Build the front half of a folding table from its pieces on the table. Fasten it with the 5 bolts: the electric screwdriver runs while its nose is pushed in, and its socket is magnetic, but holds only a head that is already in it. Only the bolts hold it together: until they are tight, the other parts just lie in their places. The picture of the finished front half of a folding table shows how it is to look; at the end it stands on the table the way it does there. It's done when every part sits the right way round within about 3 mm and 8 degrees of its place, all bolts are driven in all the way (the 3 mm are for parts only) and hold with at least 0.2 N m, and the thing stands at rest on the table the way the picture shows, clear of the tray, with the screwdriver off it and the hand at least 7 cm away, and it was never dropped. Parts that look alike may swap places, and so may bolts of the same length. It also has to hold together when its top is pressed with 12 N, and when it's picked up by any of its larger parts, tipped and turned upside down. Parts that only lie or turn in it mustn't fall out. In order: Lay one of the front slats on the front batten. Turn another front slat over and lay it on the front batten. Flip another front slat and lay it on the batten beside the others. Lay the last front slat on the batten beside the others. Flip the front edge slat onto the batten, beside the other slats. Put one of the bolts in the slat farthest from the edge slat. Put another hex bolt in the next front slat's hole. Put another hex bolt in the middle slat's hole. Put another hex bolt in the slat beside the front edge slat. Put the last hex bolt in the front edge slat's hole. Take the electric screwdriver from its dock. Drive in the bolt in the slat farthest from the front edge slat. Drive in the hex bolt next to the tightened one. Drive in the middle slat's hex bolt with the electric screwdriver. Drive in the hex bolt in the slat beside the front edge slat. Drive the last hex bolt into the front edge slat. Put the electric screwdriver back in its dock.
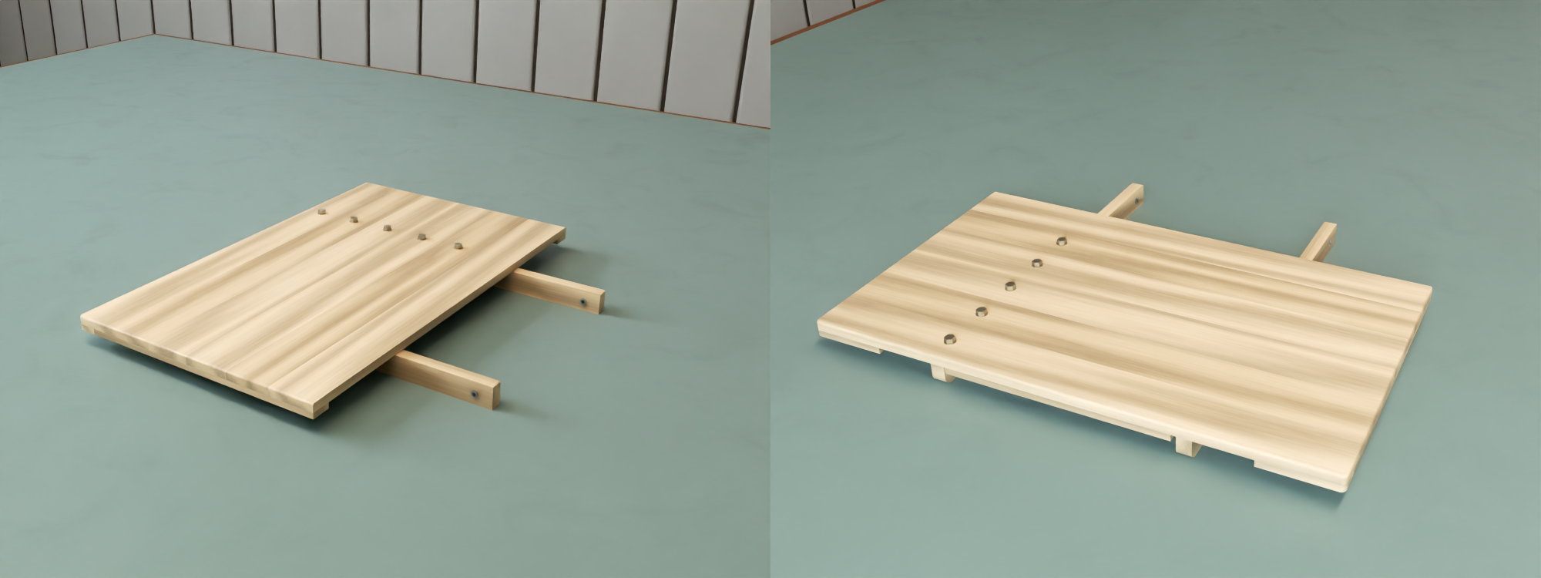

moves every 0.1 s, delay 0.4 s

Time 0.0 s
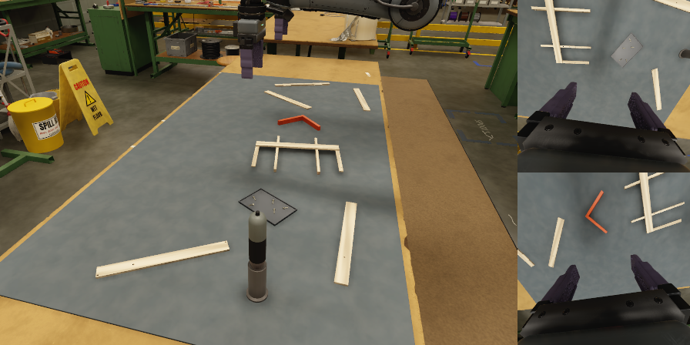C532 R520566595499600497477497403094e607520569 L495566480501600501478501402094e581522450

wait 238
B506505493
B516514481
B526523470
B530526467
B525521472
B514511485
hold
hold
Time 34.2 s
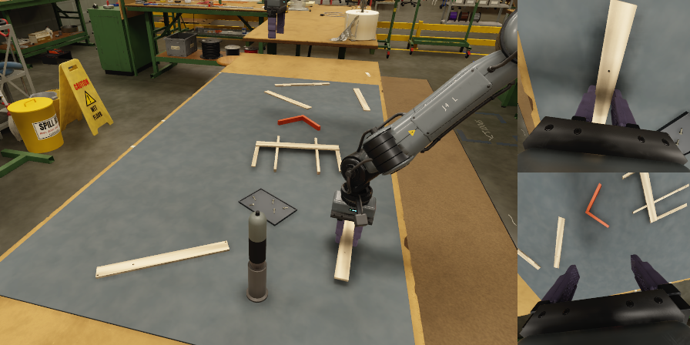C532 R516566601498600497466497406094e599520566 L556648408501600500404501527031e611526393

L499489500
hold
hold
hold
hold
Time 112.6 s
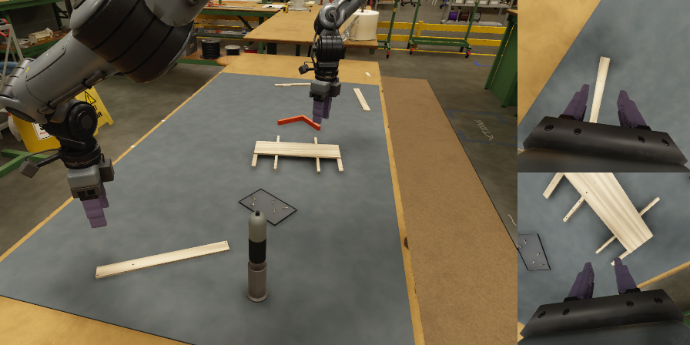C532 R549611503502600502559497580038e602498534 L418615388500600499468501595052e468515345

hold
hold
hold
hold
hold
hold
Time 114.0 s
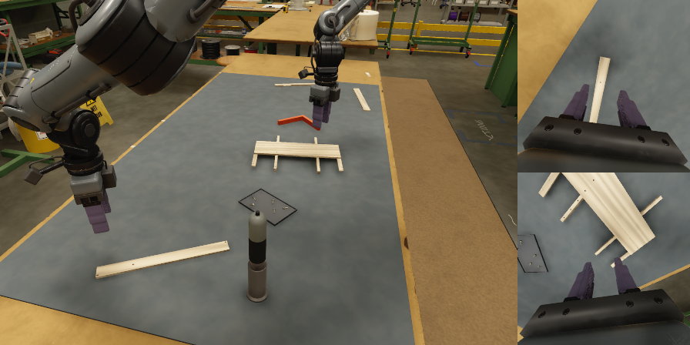C532 R550617503502600502559497581038e602504534 L418622389500600499468501595052e469522345

R500517500e500520504 L500517501e496522496
R500509501 L499510501e496513496
L499503500
R499500500
hold
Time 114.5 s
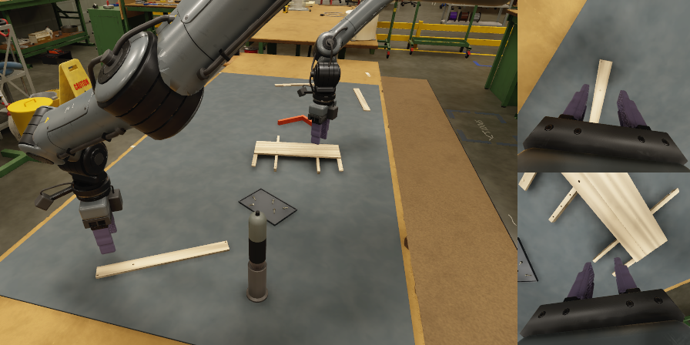C532 R550631503502600502559497580038e602517534 L419635389500600499468501595052e469535345

hold
hold
hold
hold
hold
hold
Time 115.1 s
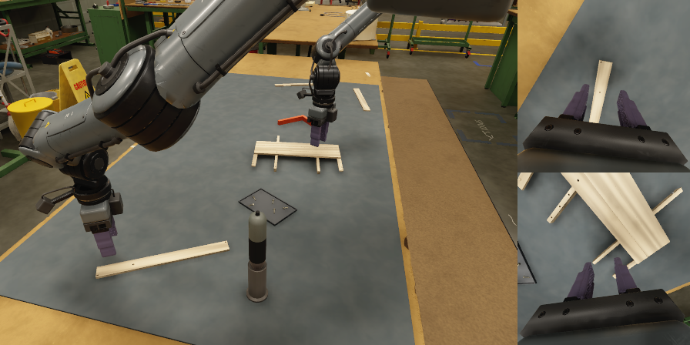C532 R549631503502600502559497580038e602518534 L418636389500600499468501595052e468536345

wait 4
L501500500500500500493
L505502501
L510506503
L517513505
L523518507
L527521508
L528523509
L524522507
L519519504
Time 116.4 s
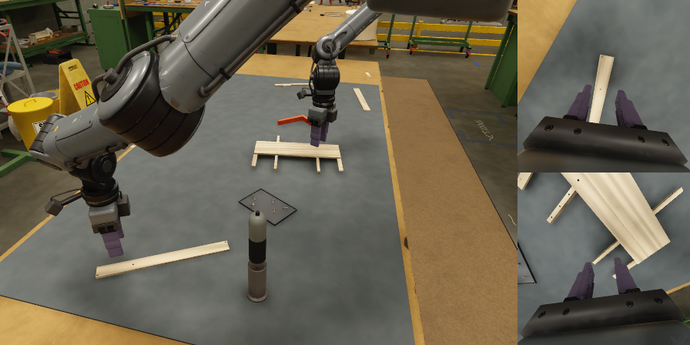C532 R549631503502600502559497580038e602518534 L424640390500600499468501595045e472539344

L511514501
L505509500
hold
L500501500
hold
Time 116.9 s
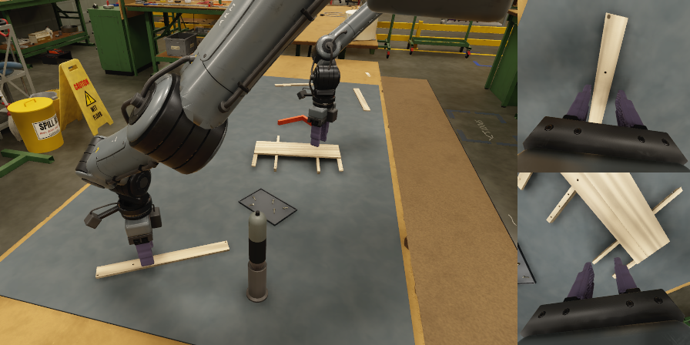C532 R550631503502600502559497580038e602518534 L437651394500600499468501595045e477544344

L500500500
hold
hold
hold
hold
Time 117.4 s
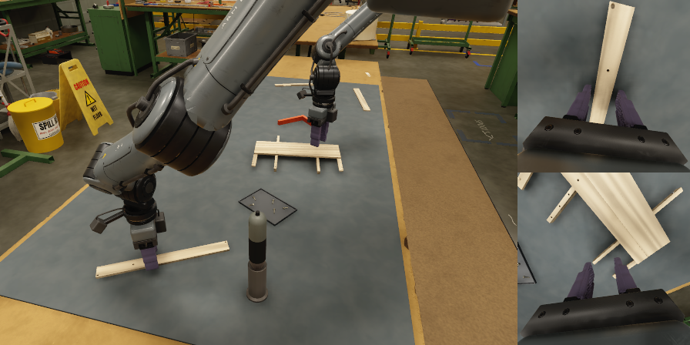C532 R549631503502600502559497580038e602518534 L437653394500600499468501595045e477545345

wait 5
L500502500
L501504499
L501504499
L500504498
L500504499
L500504499
L501504499
L500500500
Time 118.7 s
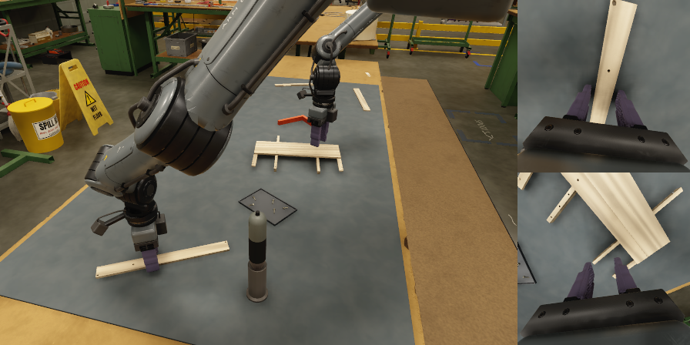C532 R550631503502600502559497580038e602518534 L438655393500600499468501595045e478545346

hold
hold
hold
hold
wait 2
L501499499
